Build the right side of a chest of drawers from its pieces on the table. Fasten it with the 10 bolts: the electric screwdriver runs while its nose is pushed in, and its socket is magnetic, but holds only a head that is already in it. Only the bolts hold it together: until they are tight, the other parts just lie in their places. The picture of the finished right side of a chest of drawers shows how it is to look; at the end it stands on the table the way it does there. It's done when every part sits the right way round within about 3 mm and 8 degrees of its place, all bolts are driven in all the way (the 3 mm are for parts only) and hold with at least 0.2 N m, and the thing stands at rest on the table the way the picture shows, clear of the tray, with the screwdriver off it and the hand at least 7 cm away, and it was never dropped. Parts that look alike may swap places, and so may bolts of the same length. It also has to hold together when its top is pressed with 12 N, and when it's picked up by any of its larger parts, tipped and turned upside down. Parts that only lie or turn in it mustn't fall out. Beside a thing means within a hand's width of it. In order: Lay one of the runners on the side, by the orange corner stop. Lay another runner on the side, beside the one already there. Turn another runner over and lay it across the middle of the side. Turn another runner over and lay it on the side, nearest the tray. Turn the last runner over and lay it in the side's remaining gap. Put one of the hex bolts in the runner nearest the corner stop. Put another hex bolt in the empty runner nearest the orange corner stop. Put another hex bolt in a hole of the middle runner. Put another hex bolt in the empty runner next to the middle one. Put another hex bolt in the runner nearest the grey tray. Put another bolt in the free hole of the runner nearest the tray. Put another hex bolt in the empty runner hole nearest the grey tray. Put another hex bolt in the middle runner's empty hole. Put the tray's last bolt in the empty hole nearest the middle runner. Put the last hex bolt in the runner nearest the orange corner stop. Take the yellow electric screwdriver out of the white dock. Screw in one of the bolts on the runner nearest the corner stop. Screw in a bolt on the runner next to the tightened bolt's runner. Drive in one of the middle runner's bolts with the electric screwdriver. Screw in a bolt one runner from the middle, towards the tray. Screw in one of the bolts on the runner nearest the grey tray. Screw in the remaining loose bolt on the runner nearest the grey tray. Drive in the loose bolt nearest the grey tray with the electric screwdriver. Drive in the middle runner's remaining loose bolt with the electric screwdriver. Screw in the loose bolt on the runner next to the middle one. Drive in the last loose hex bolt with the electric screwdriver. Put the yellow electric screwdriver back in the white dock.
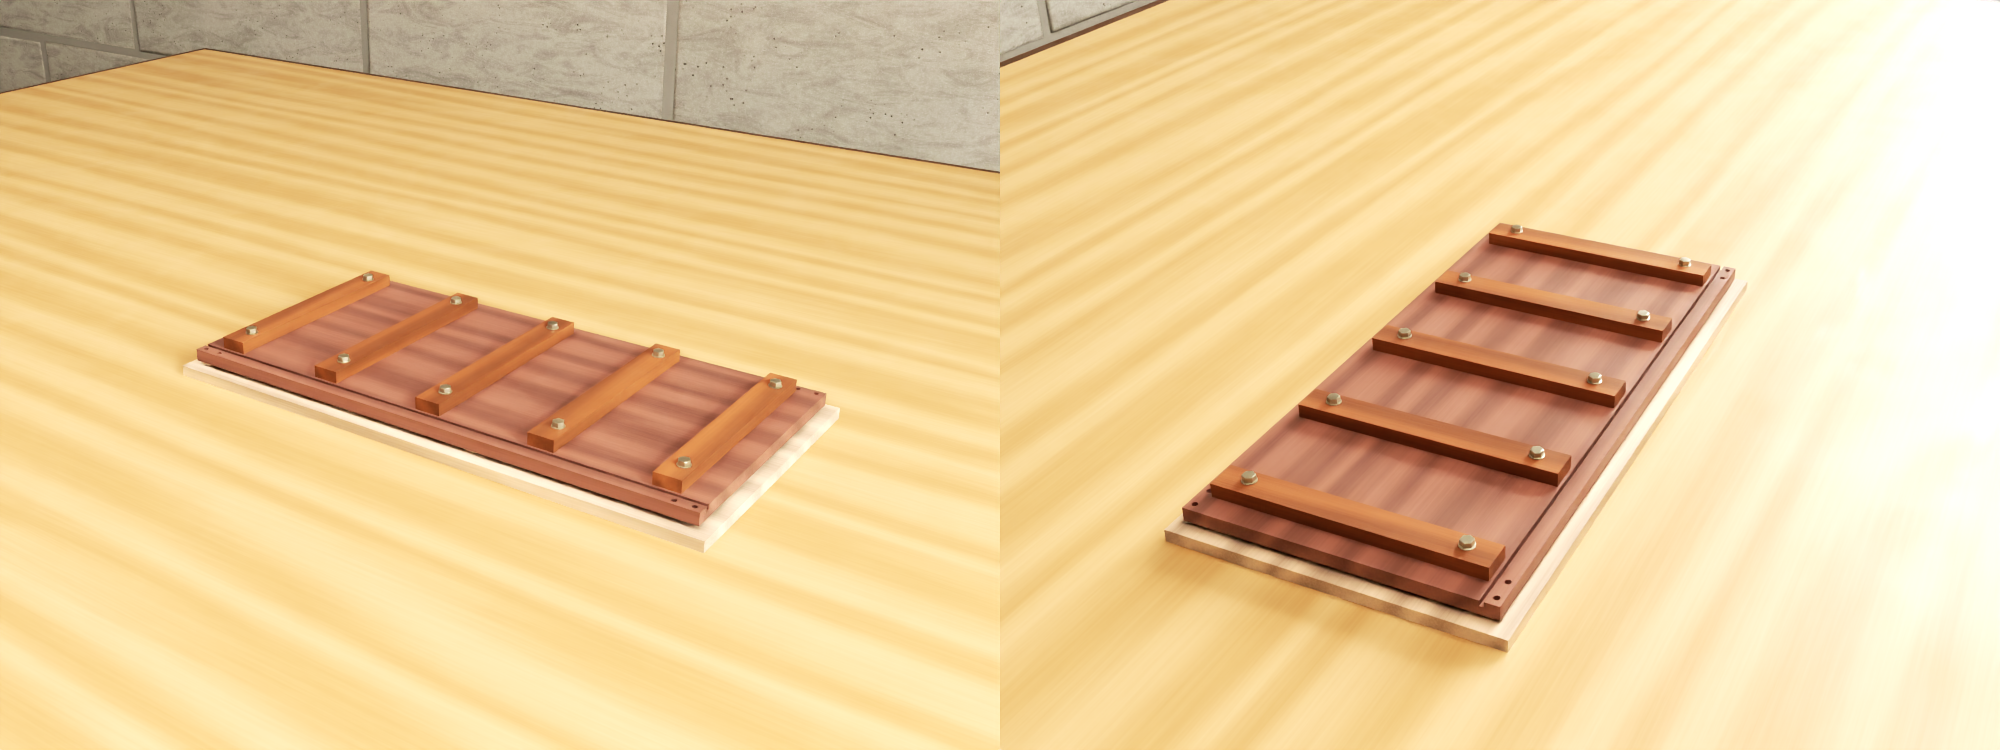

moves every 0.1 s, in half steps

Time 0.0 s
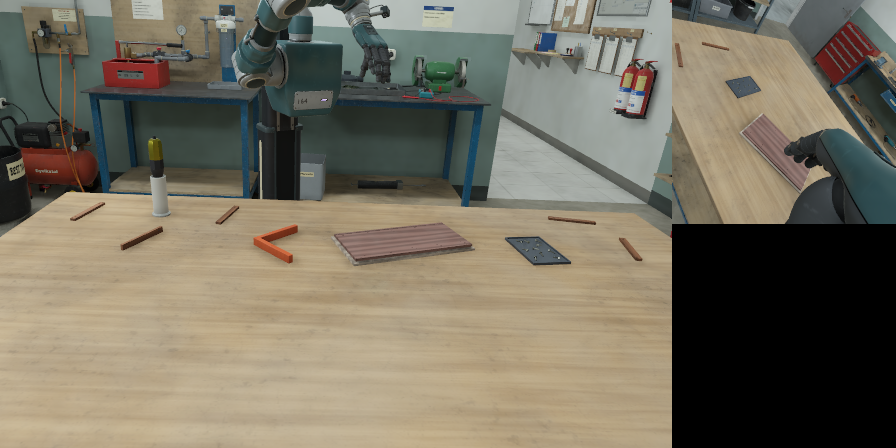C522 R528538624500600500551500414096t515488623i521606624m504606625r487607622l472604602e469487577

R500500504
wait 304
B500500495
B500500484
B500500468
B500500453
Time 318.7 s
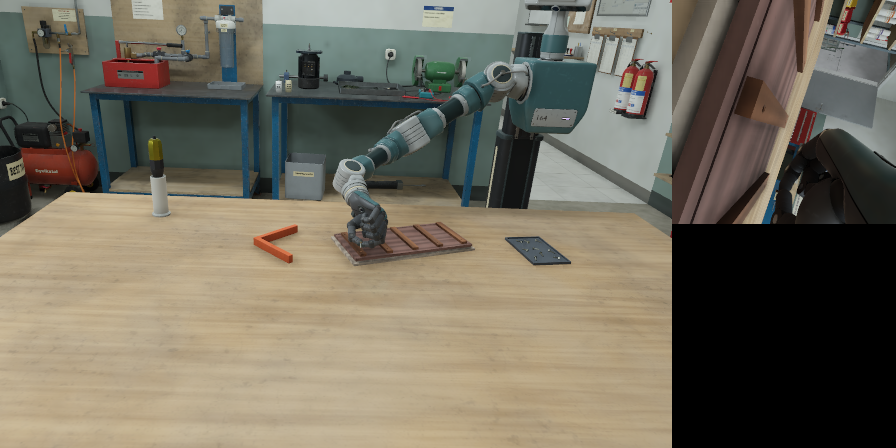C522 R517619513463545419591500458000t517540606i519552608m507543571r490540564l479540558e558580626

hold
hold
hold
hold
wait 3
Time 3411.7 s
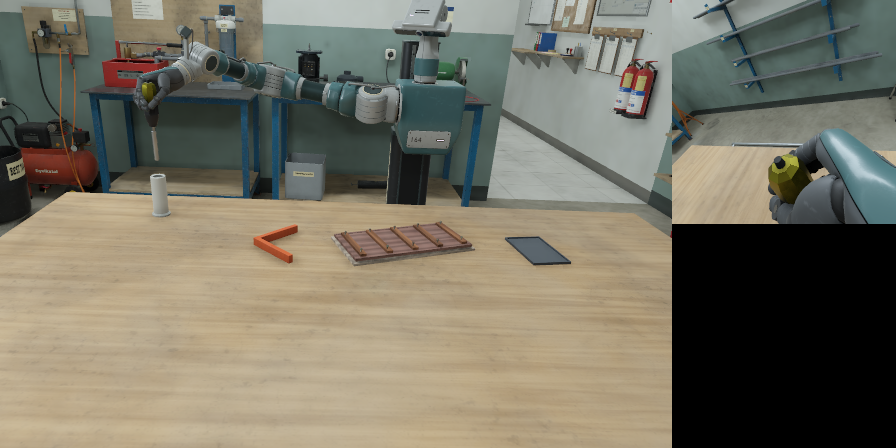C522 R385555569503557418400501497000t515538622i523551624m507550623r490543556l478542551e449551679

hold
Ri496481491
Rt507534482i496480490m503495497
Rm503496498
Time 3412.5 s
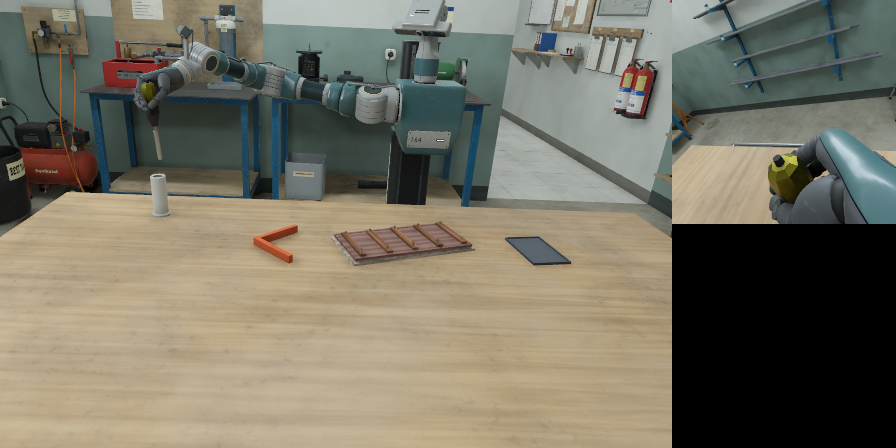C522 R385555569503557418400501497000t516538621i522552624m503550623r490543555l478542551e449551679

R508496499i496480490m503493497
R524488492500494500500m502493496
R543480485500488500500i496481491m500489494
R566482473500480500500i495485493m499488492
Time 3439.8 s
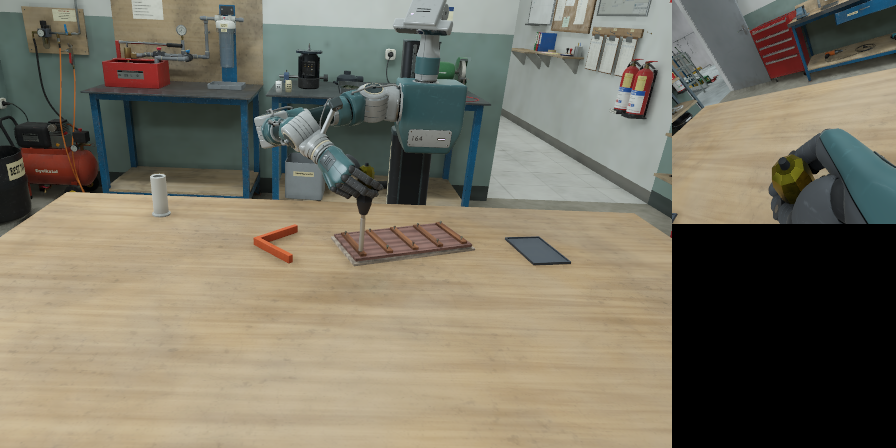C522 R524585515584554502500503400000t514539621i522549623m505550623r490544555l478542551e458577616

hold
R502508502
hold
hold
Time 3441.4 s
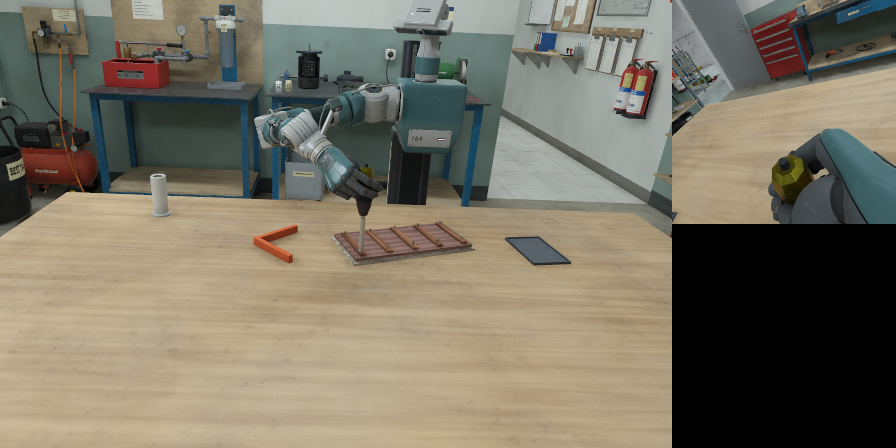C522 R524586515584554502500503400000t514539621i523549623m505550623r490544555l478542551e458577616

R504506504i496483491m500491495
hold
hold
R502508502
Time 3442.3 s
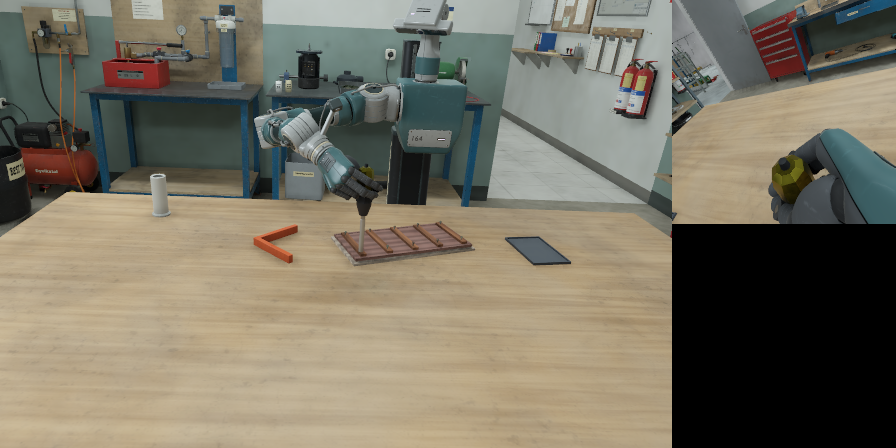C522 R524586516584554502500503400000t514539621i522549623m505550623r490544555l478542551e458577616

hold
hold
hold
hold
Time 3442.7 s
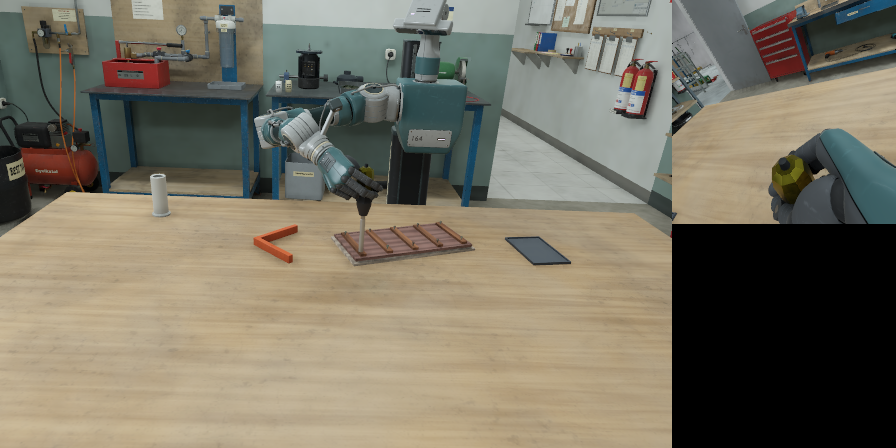C522 R524586516584554502500503400000t514539621i522549623m505550623r490544555l478542551e458577616

hold
R504504502
R506500502
R510494501500500504500
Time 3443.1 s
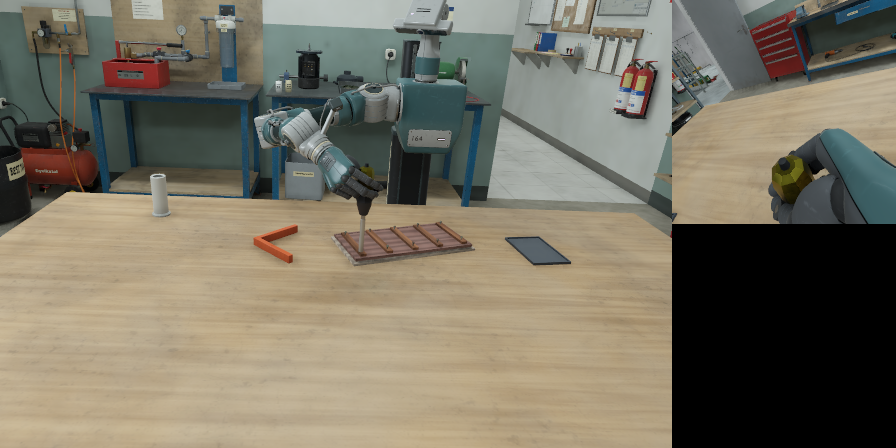C522 R524586515584554502500503400000t514539621i523549623m505550623r490544555l478542551e458577616

R520496503501500512500e501484492
R532502504499500522500
R540504505500500526500
R542506505500500528500m500490495
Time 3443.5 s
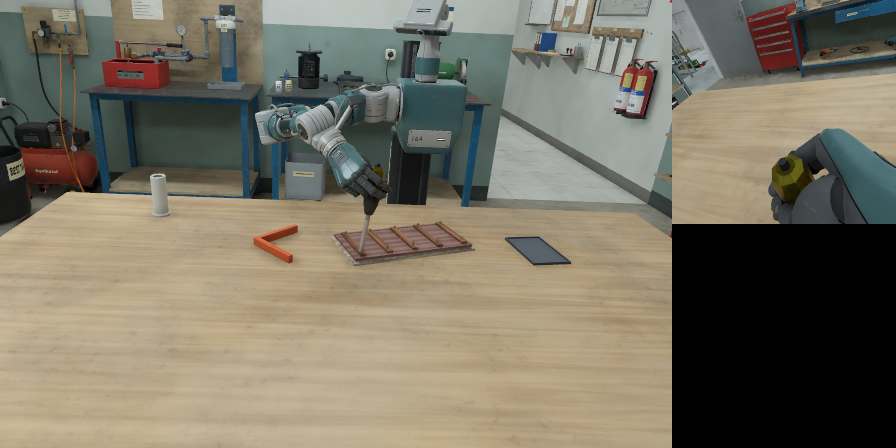C522 R530587516575566502500504400000t513539621i522549623m505550623r490544555l478542551e459573613

R542508503500500528500
R540510501500500528500i496484492m501489494
R536512502500500528500m503487492
R534510504502500530500
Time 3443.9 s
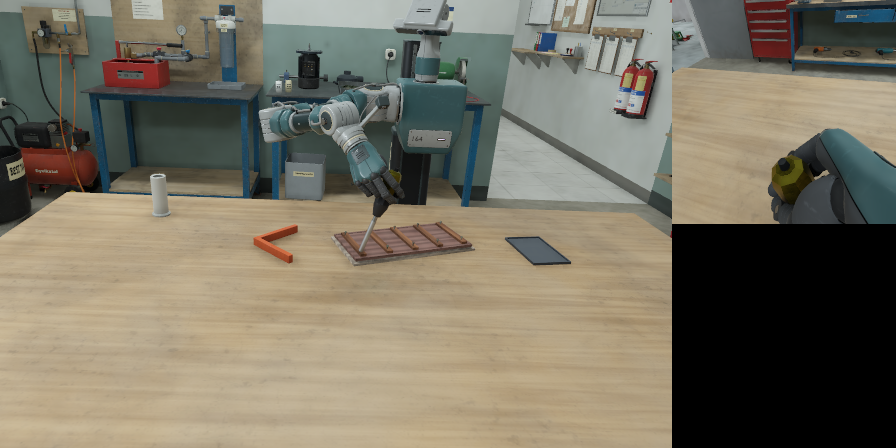C522 R537589516561579502499503400000t513539621i523549623m503551624r490544555l478542551e462571608

R532502502502500526500
R528490500499500520500m501489493
R518466503498500502500
R511450507499500484500m500490494
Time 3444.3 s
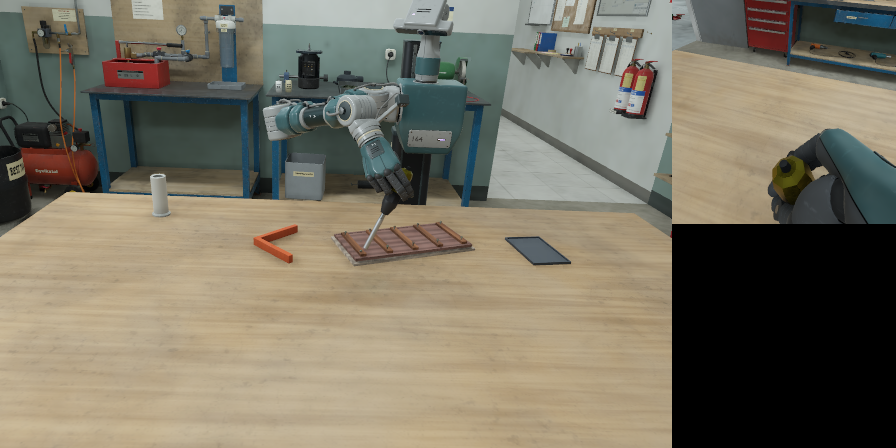C522 R541588516553585502499503400000t513539621i523549623m508549622r490544556l478542551e466568603

R503450510500502468500m497492496e485502519
R501464510501500460500
R501478512501500458500
R499486512499500460500m500490494
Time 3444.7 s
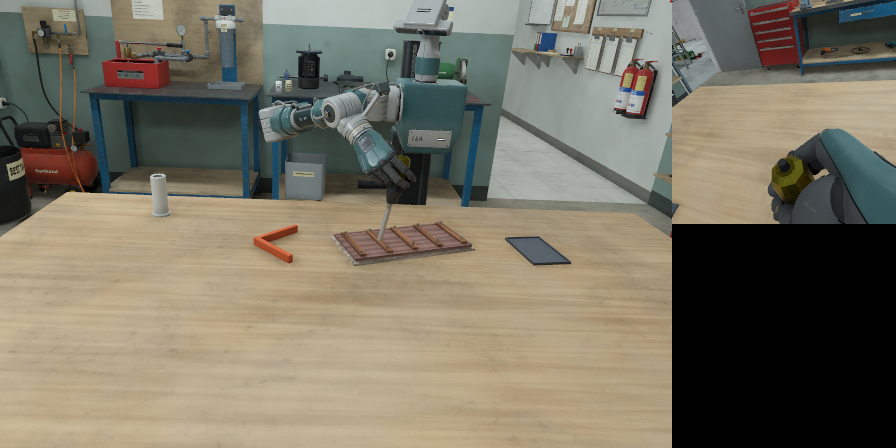C522 R542580517573569503499504400000t513539621i523549623m504550623r490544555l478542551e462570608

R499496512498500466500
R499502510498500474500t501532484m501489494
R498502506499500486500
hold
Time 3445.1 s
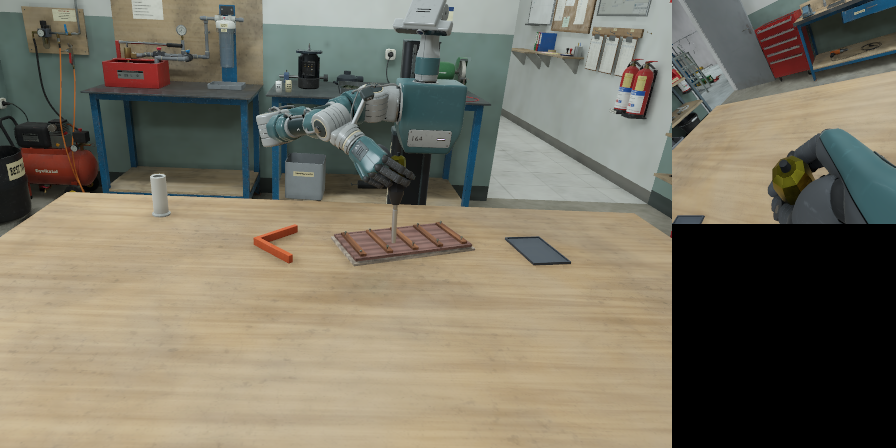C522 R541580519584554502500504400000t513539621i523548623m507549623r490544556l478542551e460575612

Rm499491495
Ri496485493
Rt502532484m497492496
R502498502
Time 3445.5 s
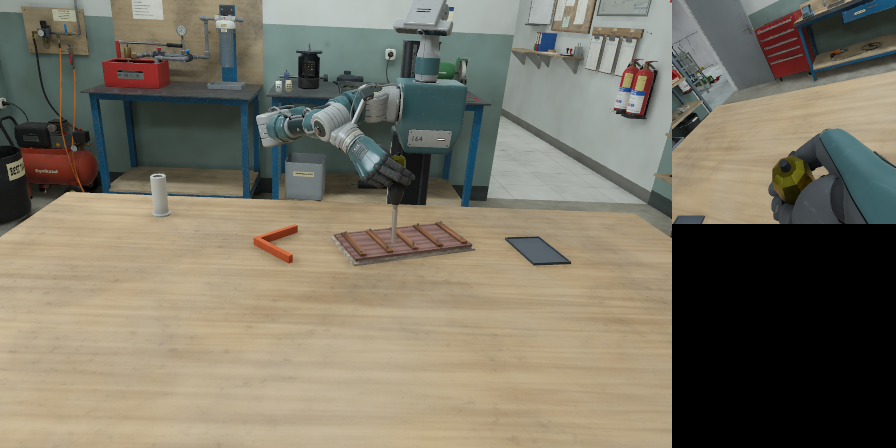C522 R541580519584554502500504400000t513539621i522550624m507550623r490544556l478542551e460575612

Ri496482491
Rt502531484i496481490m499490494
hold
Ri496482491
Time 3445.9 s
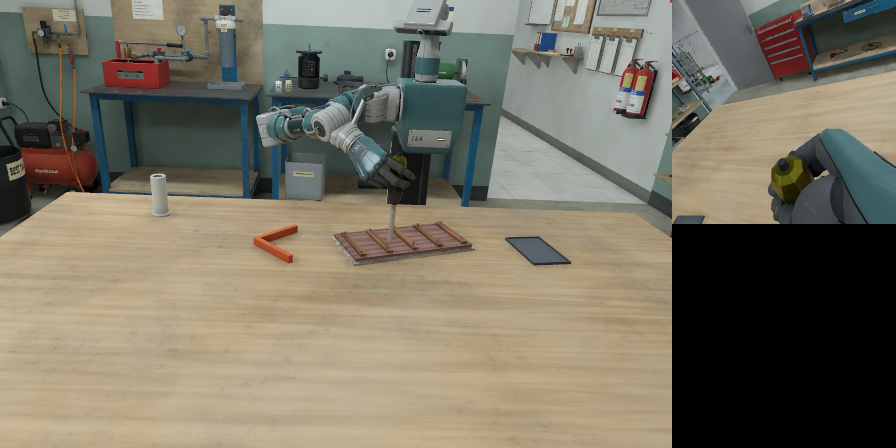C522 R541580519584554502500504400000t513538622i523549623m503550624r490544555l478542551e460575612

Rt502532484i496483492
hold
Ri496482491
Ri496481490
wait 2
Ri496483491
Rm502489493
hold
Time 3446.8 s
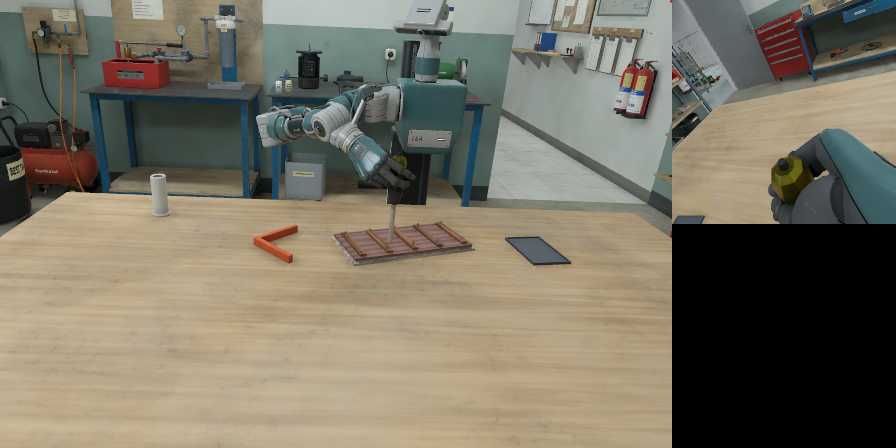C522 R541580519584554502500504400000t513539622i522549623m504550624r490544555l478542551e460575612

Rt501532484m501489494
Rm498492496
hold
Rt502532484
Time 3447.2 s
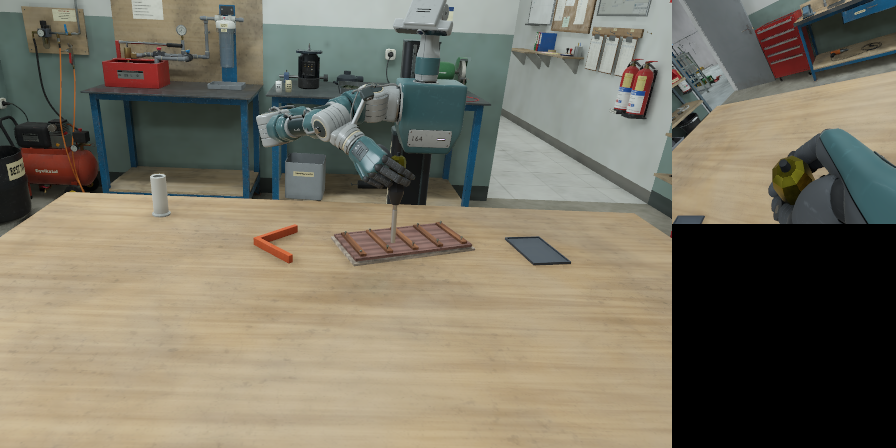C522 R541580519584554502500504400000t513539622i522549623m506550623r490544555l478542551e460575612

Rm499491495
hold
Rm500490494
hold
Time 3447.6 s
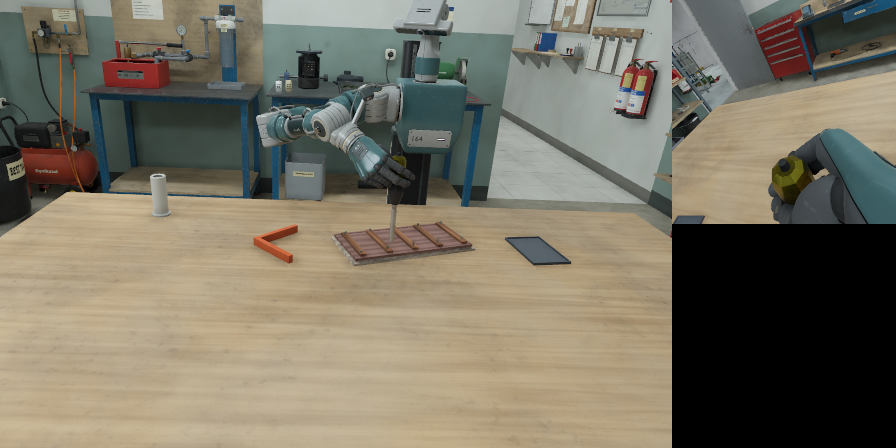C522 R541580519584554502500504400000t513539622i522549623m505550623r490544555l478542551e460575612

hold
Ri496484492m498491495
hold
hold
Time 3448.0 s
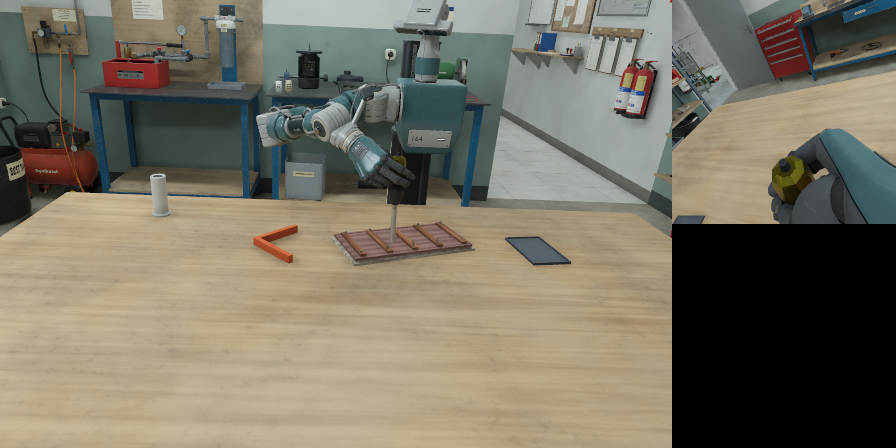C522 R541580519584554502500504400000t513539622i523549623m504550624r490544555l478542551e460575612

Rm501490494
Ri496484492
hold
Rm497492495
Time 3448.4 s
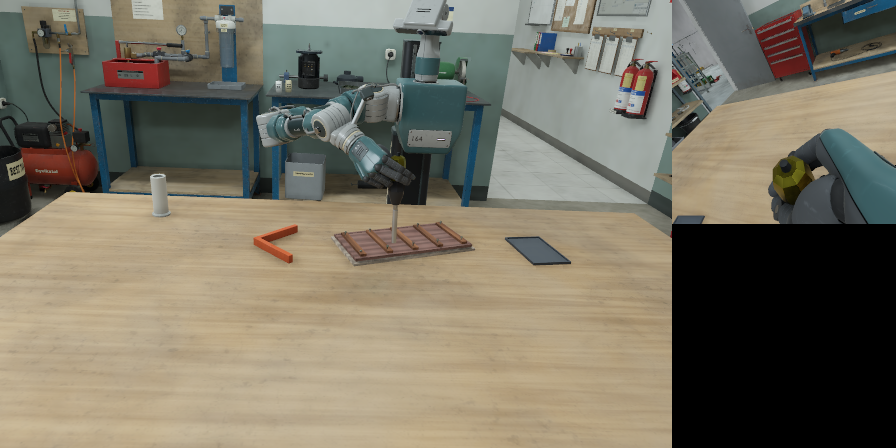C522 R541580519584554502500504400000t513539621i522549623m508549623r490544556l478542551e460575612

Ri496483491
Rm498491495
Rt503532484
Ri496485492
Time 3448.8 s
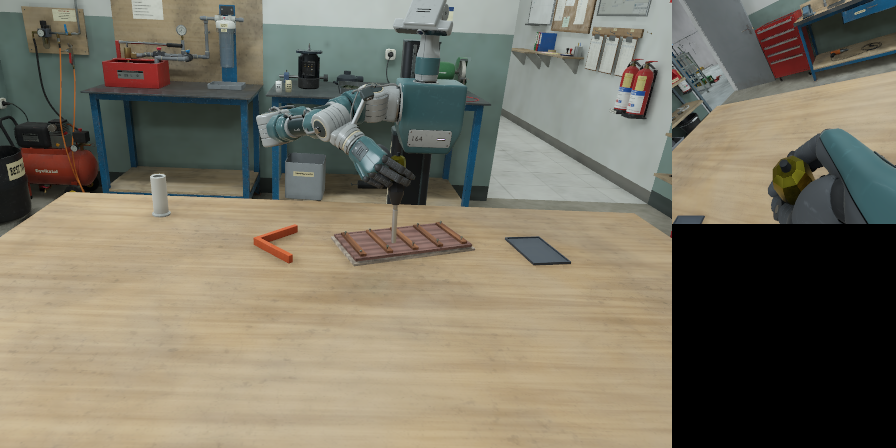C522 R541580519584554502500504400000t513539622i523548623m507549623r490544556l478542551e460575612

Ri496486493
hold
hold
Rm497490494
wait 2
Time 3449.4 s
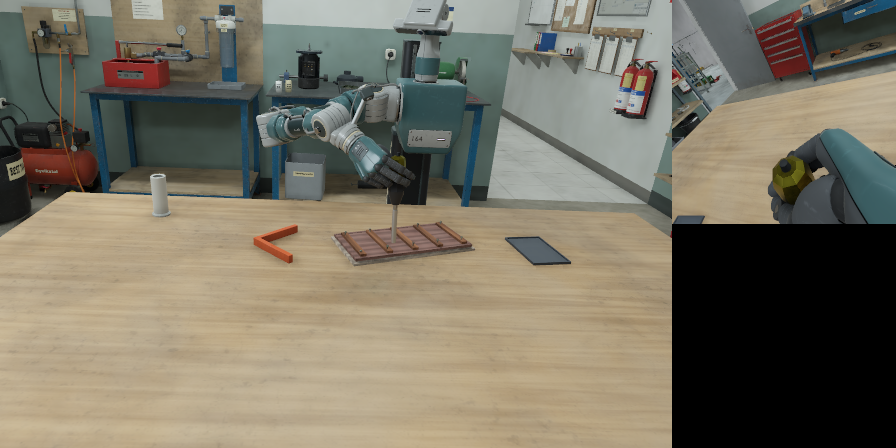C522 R541580519584554502500504400000t514539622i523549623m506550623r490544555l478542551e460575612

hold
hold
Rt503532484
hold
hold
hold
hold
hold
Rt504532483
hold
hold
hold
hold
hold
hold
hold
hold
hold
Rt504532484
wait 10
Ri496486494
hold
Ri496486493
hold
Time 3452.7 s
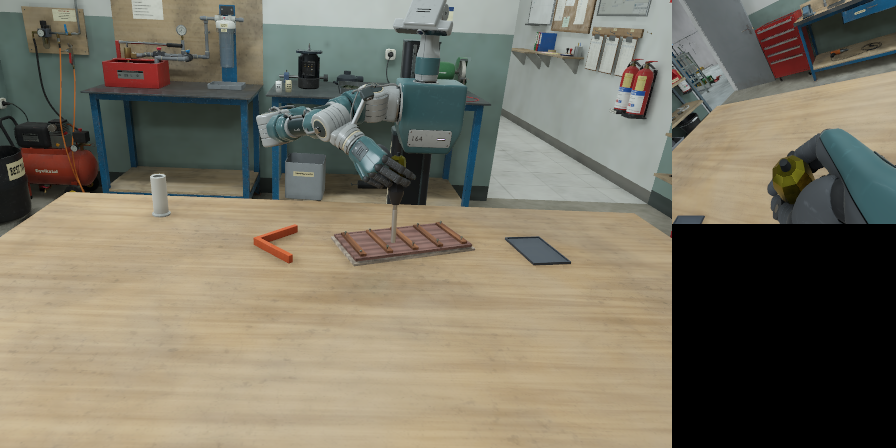C522 R541580519584554502500504400000t514539621i523549623m506550623r490544555l478542551e460575612

hold
Ri496485493
hold
hold
Ri496484492
hold
hold
hold
hold
Rt504531484
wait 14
Rt503531484
hold
hold
hold
hold
hold
hold
hold
hold
R502498504m499489493
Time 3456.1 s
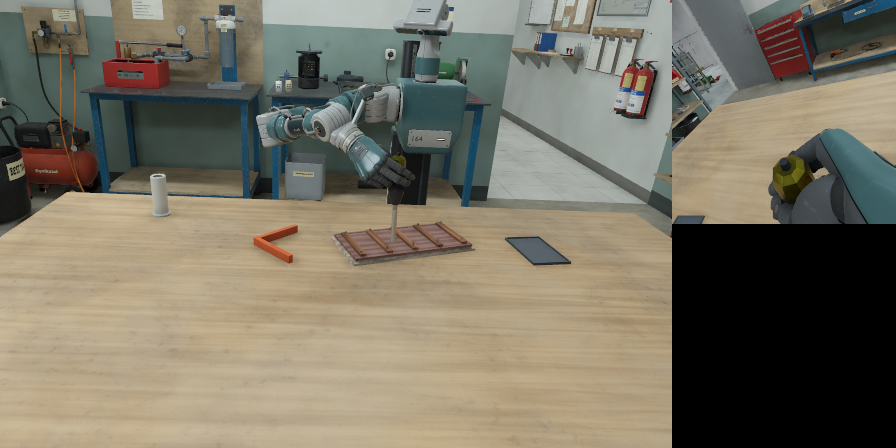C522 R541580519584554502500504400000t514539621i522550623m506550623r490544555l478542551e460575612

R502500504
R502502506500500502500m499489494
R500502506m500491494
R499504508502500504500m500490494
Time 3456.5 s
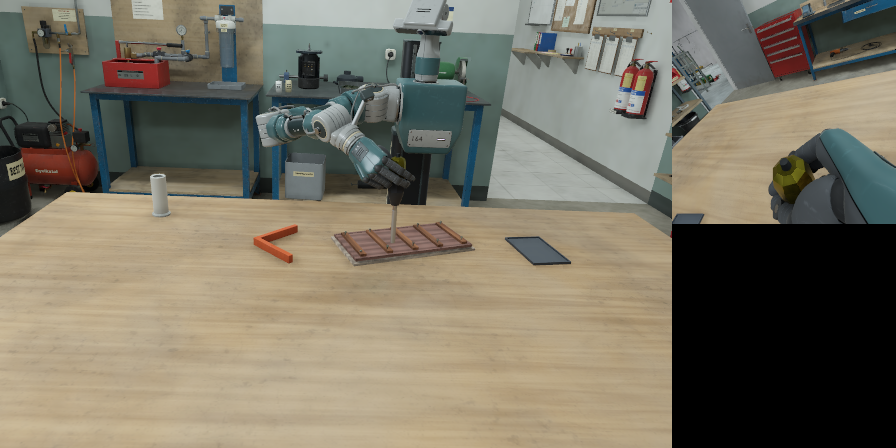C522 R541581520584554502500504400000t514539621i522550623m505550623r490544555l478542551e460575612

R499506510m499489493
R499504510500500504500m501491495
R501504508
R500502504500500502500
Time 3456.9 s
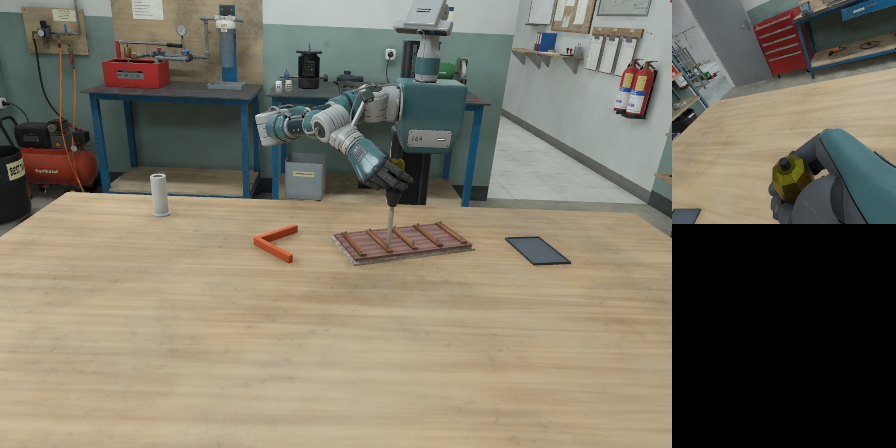C522 R541582521583556502500504400000t514539621i522550623m504550624r490544555l478542551e459575614

R500502504m501490494
R500498502500500502500
hold
Rm498488493
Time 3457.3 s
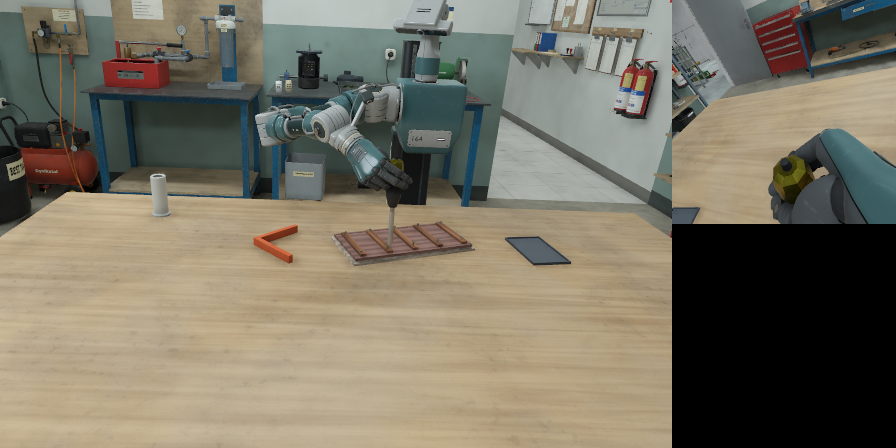C522 R541583521583556503500505400000t514539621i522550623m507549623r490544556l478542551e459575614

hold
Rm498488492
Rm497488492
Rm498488493
Rm499490494
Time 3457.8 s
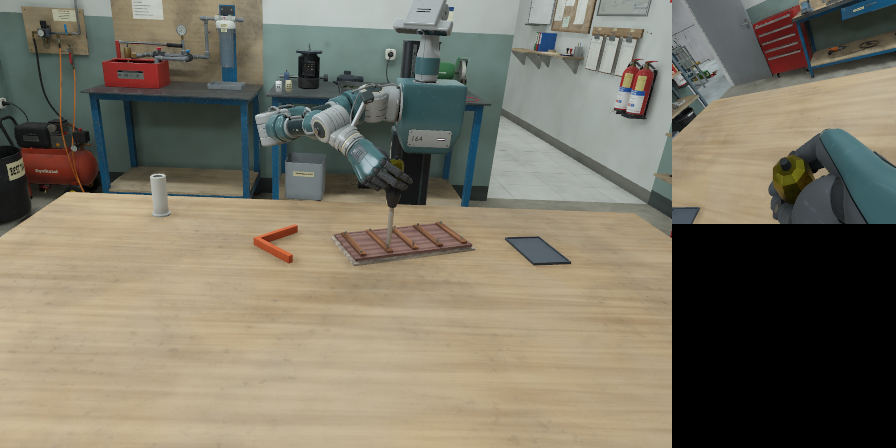C522 R541583521583556503500505400000t514539621i522550623m506549623r490544555l478542551e459575614

hold
Rm499489493
Rm497487492
Rm497488492
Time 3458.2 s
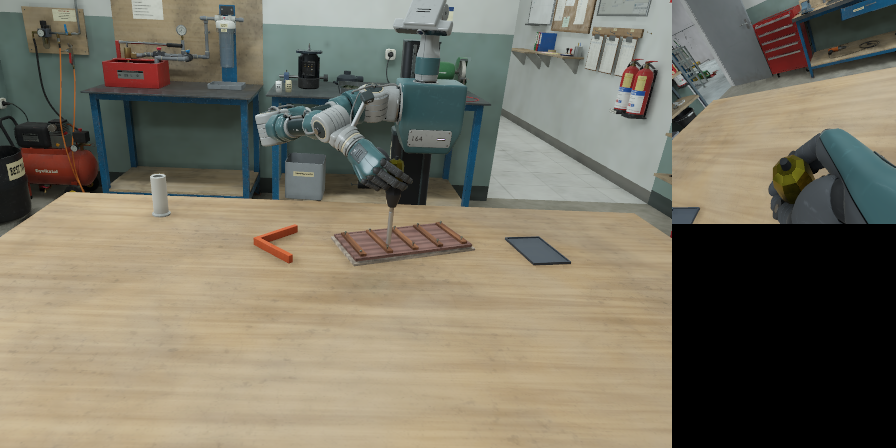C522 R541583521583556503500505400000t514539621i522550623m505549623r490544555l478542551e459575614

Rm499490494
hold
Rm498488493
Rm497487492
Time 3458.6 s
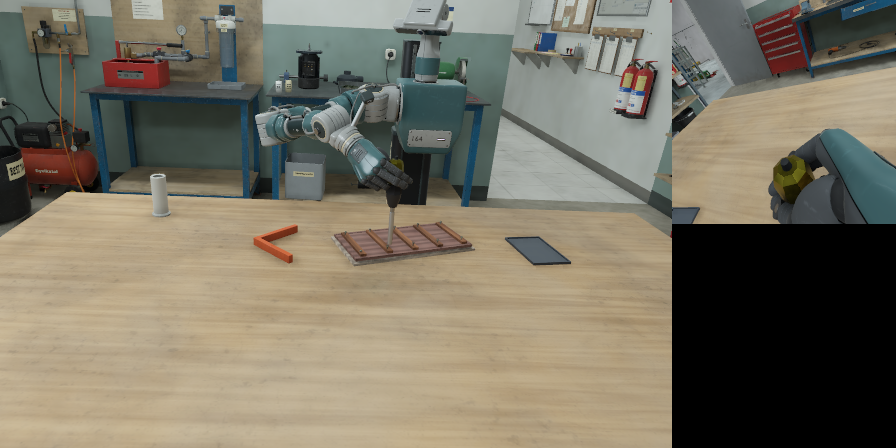C522 R541583521583556503500505400000t515539621i522550623m506549623r490544555l478542551e459575614

Rm497488492
Rm499490494
hold
Rt502531484m498488492
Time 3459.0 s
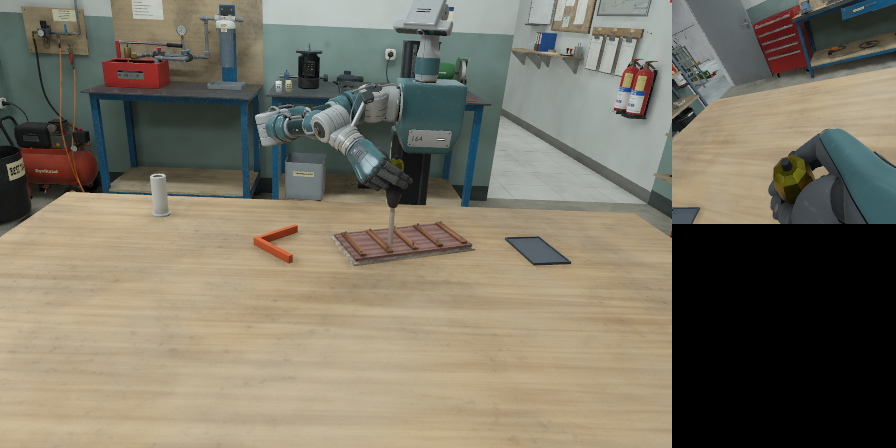C522 R541583521583556503500505400000t515539621i522549623m508549623r490544555l478542551e459575614

Rm497487491
Rm497488492
Rm499490494
hold
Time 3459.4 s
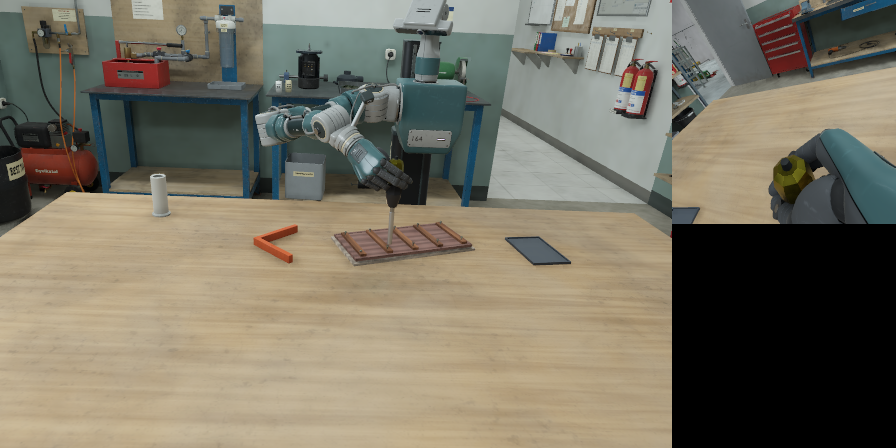C522 R541583521583556503500505400000t515539621i522549623m508549623r490544555l478542551e459575614

Rm498488492
Rm497487491
Rm497487492
Rm499490494
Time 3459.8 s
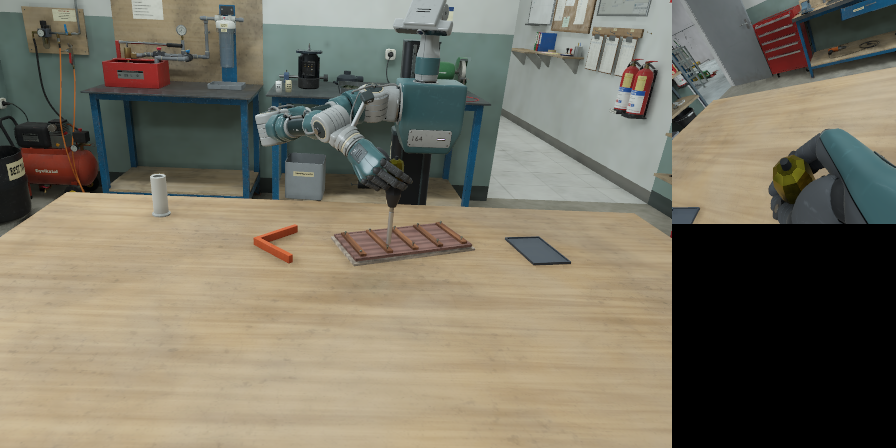C522 R541583521583556503500505400000t514539621i522550623m506549623r490544555l478542551e459575614

hold
Rm498488492
Rm497487491
hold
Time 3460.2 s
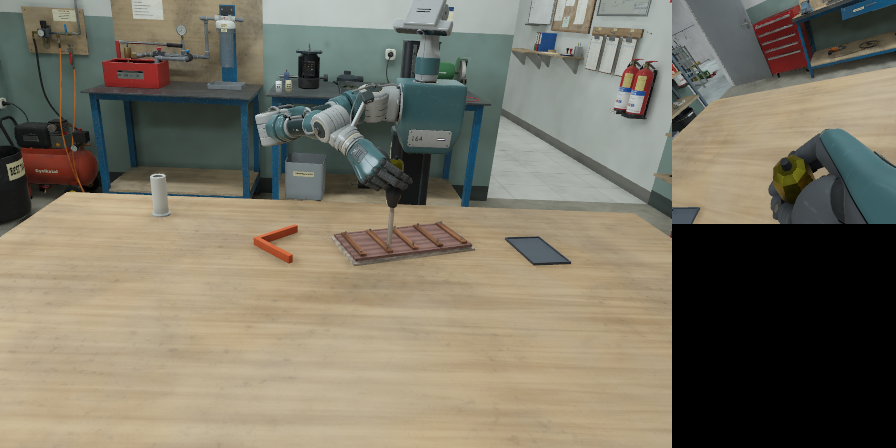C522 R541583521583556503500505400000t514539621i522550623m506549623r490544555l478542551e459575614

Rm498489493
Rm499490494
Rm499489493
Rm497487491
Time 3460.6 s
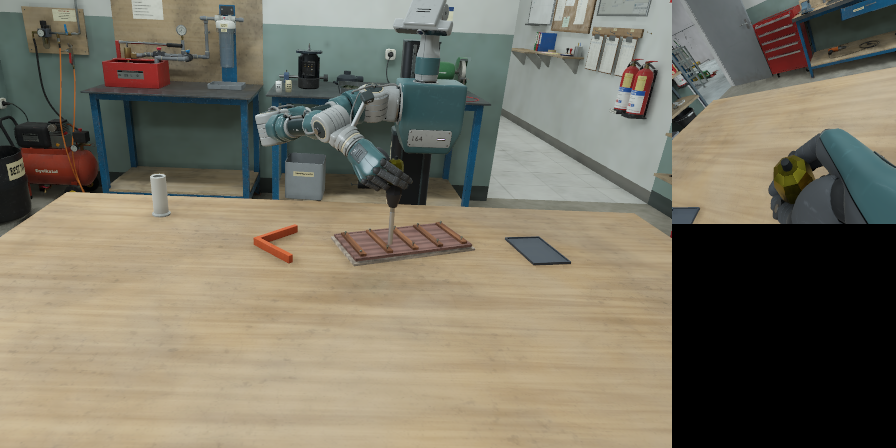C522 R541583521583556503500505400000t515539621i522550623m507549623r490544555l478542551e459575614

hold
Rm499489494
Rm499490494
Rm499489493
